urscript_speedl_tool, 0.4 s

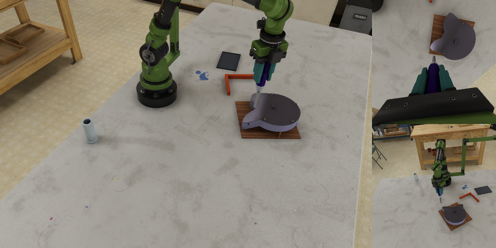R 246 548 769, 0 100 1, 94 0 34, 28. Camera 811, 1 70 71, 100 -1 0

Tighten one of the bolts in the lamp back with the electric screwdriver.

speedl(in_tool([-0.021, 0.080, 0.085, 0.00, 0.01, -0.26]), a=5)
rq_move(255)
